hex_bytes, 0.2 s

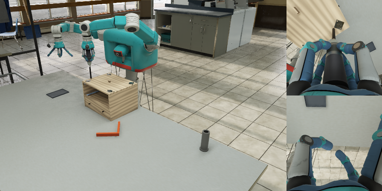R -667 568 1932, 0 100 1, -8 -1 100, 12, tips 0 -13 111, 96 0 108, 0 13 111, -90 0 114. L -362 484 1586, -1 100 1, -57 0 -82, 22, tips 0 16 122, 17 0 122, 0 -20 122, -19 0 122. Base. Camera 1588, 0 43 90, 100 0 0

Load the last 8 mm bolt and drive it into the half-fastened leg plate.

800800800800800800E7C800800800800800800800800800800800800800800800800800800F2A800800800800800800800800800800800800800800800
